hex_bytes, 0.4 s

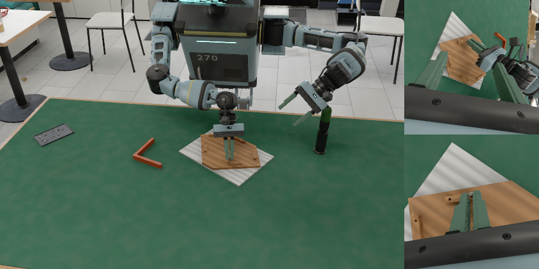R 69 944 1164, 2 82 -57, -100 -3 -7, 6. L 275 768 1165, -76 61 -20, -64 -67 38, 69. Base. Camera 1752, -2 59 81, 100 4 0

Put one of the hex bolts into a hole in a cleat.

7F17FF815800800800FFF8008008008008008005F6800800800
